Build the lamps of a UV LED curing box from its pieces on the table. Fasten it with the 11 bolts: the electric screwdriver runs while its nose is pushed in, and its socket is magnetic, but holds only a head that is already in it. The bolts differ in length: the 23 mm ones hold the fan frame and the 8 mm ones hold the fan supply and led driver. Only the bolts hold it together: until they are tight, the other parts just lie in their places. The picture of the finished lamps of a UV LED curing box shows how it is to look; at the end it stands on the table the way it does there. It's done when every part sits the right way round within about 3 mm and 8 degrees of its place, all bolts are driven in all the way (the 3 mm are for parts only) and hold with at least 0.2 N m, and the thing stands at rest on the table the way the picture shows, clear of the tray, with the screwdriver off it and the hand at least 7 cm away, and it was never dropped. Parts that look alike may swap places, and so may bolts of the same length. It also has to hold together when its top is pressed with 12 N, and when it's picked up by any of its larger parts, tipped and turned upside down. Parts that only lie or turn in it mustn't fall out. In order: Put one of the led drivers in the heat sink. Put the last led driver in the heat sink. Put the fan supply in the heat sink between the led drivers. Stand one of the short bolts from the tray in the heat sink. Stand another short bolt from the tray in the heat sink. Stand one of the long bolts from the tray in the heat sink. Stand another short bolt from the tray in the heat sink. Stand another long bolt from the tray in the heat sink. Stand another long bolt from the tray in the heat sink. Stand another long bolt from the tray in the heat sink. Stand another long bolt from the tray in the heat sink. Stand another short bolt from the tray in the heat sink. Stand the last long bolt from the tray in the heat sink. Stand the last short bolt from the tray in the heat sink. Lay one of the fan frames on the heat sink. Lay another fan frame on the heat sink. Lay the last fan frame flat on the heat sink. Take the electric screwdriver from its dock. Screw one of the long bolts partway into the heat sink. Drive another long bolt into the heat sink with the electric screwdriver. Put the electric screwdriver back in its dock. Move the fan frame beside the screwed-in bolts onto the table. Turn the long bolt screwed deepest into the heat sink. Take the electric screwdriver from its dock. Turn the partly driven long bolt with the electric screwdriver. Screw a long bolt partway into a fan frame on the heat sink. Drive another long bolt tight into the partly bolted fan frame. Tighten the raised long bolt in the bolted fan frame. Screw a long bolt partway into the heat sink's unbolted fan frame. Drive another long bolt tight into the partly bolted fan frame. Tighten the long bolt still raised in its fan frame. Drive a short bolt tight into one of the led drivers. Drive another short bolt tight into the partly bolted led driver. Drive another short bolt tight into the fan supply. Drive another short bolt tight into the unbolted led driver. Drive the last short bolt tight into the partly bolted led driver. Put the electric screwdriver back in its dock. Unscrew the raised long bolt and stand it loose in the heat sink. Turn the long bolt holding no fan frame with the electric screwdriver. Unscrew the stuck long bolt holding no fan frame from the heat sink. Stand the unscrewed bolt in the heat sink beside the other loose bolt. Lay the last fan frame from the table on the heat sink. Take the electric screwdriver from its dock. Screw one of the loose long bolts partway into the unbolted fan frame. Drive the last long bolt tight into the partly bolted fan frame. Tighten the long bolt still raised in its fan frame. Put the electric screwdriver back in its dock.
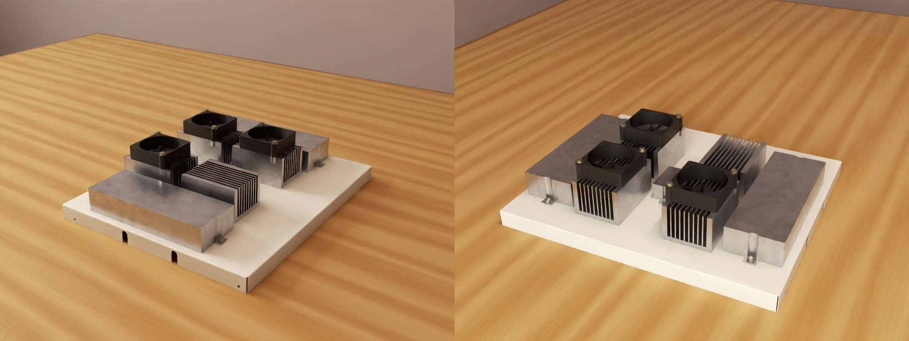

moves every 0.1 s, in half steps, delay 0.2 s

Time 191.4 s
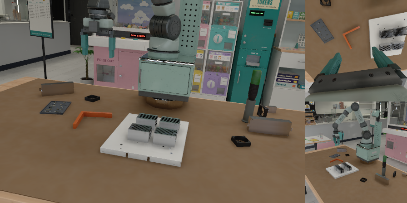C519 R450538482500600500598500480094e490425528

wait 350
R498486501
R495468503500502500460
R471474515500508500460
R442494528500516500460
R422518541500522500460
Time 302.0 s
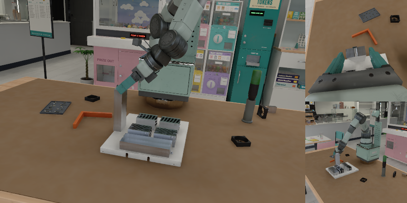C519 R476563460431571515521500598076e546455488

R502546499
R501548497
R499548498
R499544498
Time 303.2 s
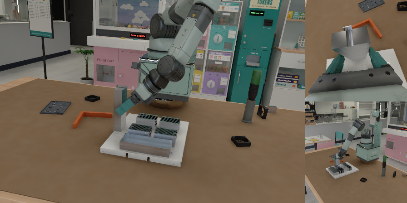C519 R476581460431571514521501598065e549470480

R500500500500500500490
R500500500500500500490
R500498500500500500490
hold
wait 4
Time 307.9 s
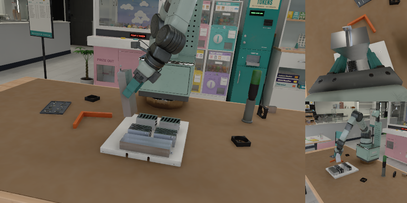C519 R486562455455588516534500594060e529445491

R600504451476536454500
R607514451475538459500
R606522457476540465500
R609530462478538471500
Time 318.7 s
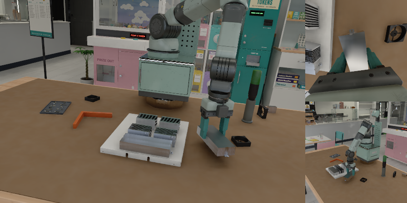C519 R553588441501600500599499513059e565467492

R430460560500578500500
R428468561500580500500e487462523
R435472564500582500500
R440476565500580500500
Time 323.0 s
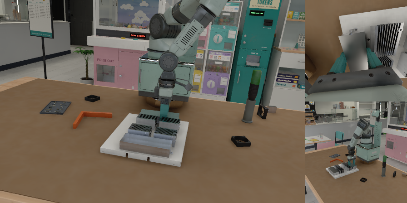C519 R517596483501600500486500401060e559468486

hold
hold
hold
hold
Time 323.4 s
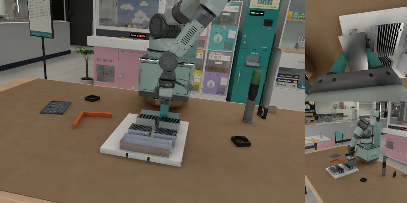C519 R517596483500600500486500401059e559468487

hold
hold
hold
hold
R500500500500500500515
R500500500500498500503
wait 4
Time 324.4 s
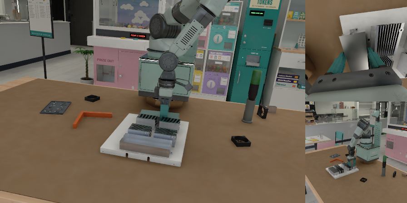C519 R517596483500600500487500401062e559468487

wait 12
R500496500
R500482500
R500464500500502500460
R506454505504502502460
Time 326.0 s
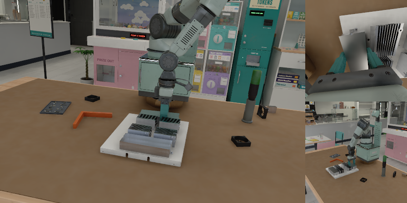C519 R517595483500600500487500401062e558466487

R512452511507502503460
R517466515509502503460
R518480516511502502460
R518492516511502502469
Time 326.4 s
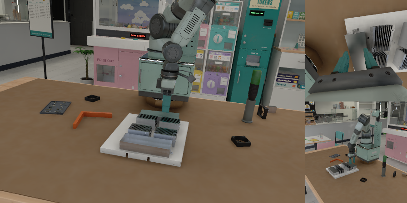C519 R519586485499600504485504401031e555455494

R520494518512504504500
R518498519512504504500
R517500522512504504500
R517506522512504504500
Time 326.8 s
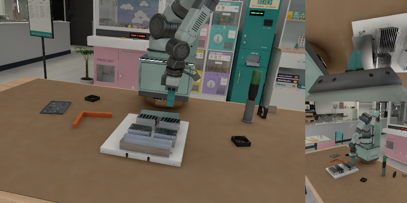C519 R523584489497599512483512402000e560454498

R519512521512504504500
R518532519511504502500
R518552519511504502500
R509554513
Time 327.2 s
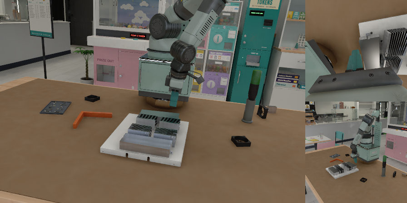C519 R527588493495598521480520404000e566459498

R505544504
R500524493500500500500
R498510487
hold
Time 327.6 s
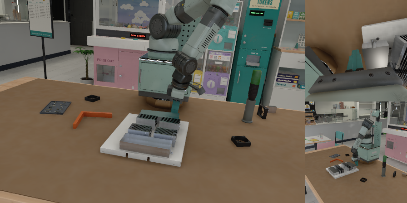C519 R528597494494597524479522405000e567468493

hold
hold
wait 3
R498500497
R498502494
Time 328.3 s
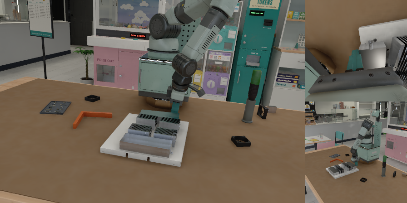C519 R528597493494597524479522405000e567468493

R499502491
R499502491
R499502491
R497502492500500500500
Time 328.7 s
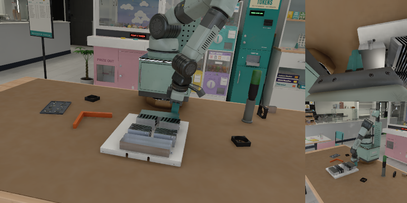C519 R528597492495597524479522405000e567468492

R497502492
R495500493
R497500492
R498502494
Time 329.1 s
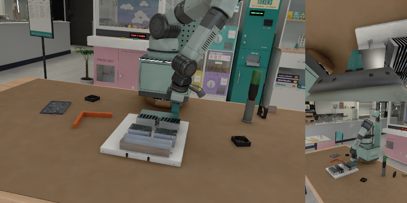C519 R527597490495597524479523405000e567469492

R498502494
R499502491
R499502491499500498500
R500500500500500500500
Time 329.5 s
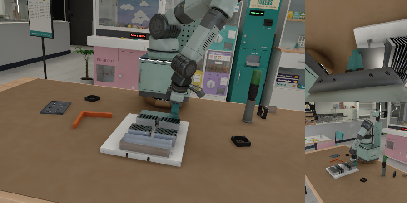C519 R527597489495597525479523405000e567469492

hold
hold
hold
hold
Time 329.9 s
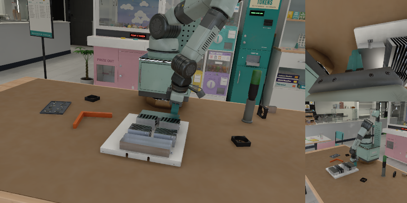C519 R527597490495597525479523405000e567469492

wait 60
R499500503
R502498511
R503488512
R503470508
R512454489499490498500
R530448470499474498534
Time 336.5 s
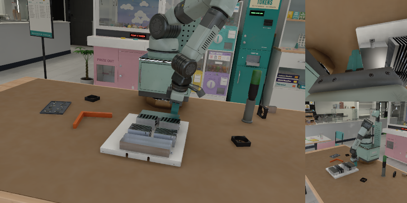C519 R528595491495597525479523405000e567466494

R551448451497460499500
R569452438496448498500
R581462435496442498500e541488559
R589468439496440498500
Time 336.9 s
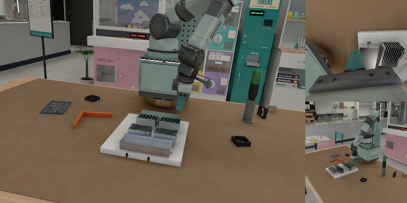C519 R535585484491597522499522402018e572458505

R593472448496440498500
R600472456498438497500
R603474463498438497500
R605476472497438495500e523500540
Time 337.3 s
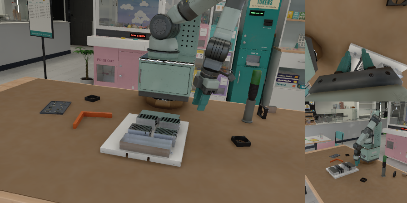C519 R553578472485598514540519410034e578457515

R607476483497438495500
R608478494499438496500
R608480502499438496500
R608482506498438494500
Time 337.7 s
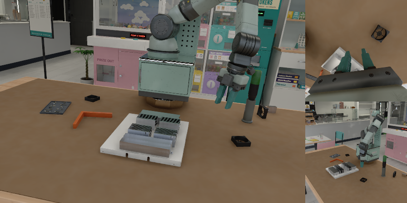C519 R575573468483598505575516436034e582457523

R609484515501440494500
R612486523501438494500
R607490533501440494500
R607494543501438494500e516506530
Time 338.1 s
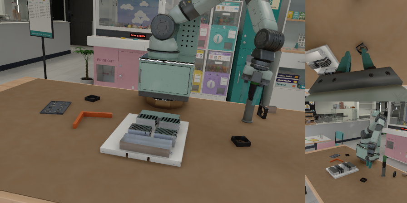C519 R598569470486599498596513475034e585457529

R600496550502438496500
R598496559502438496500
R591496562502440496500
R591500569504438495500
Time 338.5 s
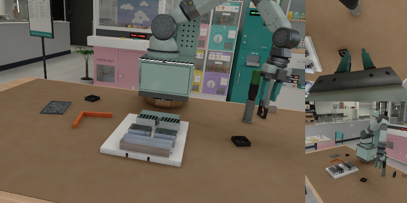C519 R619568479491599494598510519034e587458535

R582502575505440497500
R576502583505440497500
R565504589503442498500
R559508590503442498500e511508534
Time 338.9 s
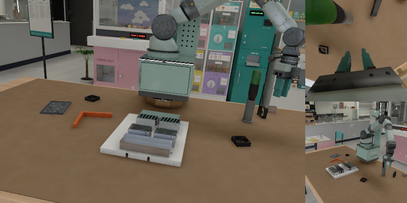C519 R637567494496600494580507559034e589460539

R555514598504440499500
R548518598504442499500
R541524603504440499500
R534530603504442499500
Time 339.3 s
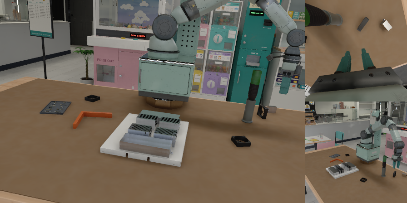C519 R649569513499600496549504587034e592462546

R526542598506446501500
R518554590506450501500
R509568574503460501500
R505572550502474499500
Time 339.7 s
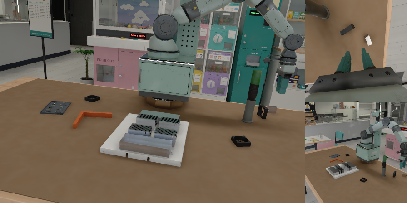C519 R655577533500600499510501599034e595467551

R501566523502486499500e520544511
R500552507
R499534503
hold
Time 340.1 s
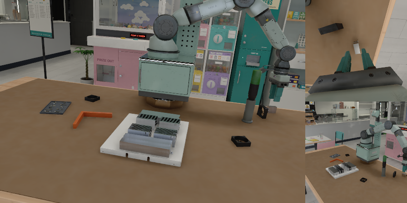C519 R656591542500600500493500600034e599476553

hold
hold
hold
hold
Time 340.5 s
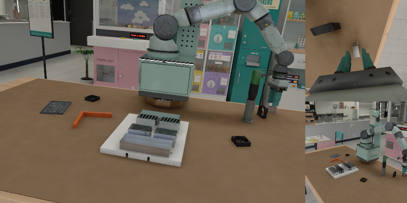C519 R656593543500600500493500600034e600477553

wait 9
R500504500
R501518497
R501532497
R500540500
R501534502
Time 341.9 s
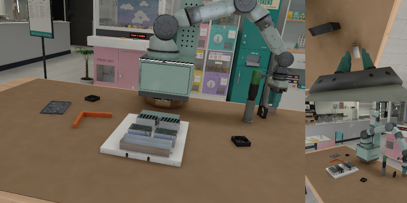C519 R656597542500600500493500600034e601479553

hold
R500506500499502498500
hold
R498500501500500500466
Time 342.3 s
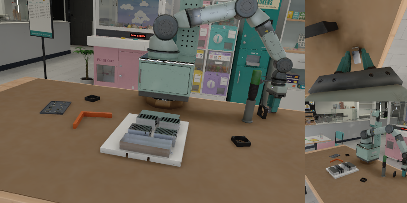C519 R656601542500600500494500600034e602483553

hold
R500500500
hold
hold
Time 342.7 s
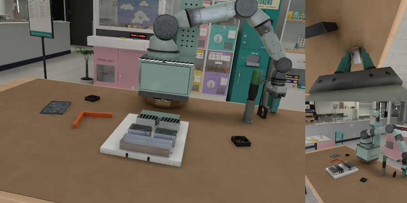C519 R656601542501600500494500600020e602483553

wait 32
R501488494
R501474487
R506468462500496500500
R509474431500492500500
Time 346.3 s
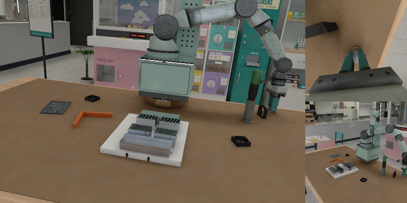C519 R656600542500600500493500600018e601481552

R503480406500490500500
R498484395500490500500
R486486391500488500500
R476488390500488500500
